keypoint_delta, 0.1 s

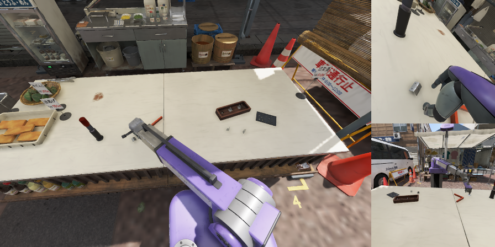R -331 848 521, 4 100 -8, -56 8 83, 20, tips 15 20 122, 15 75 123, 6 36 87, -8 31 78, -18 32 71. Base. Head -5 54. Camera 1653, 0 81 59, 100 0 0

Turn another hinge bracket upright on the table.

R499500500503500497498501504t500500500i500500500m500500500r500500500l500501499 B500500500
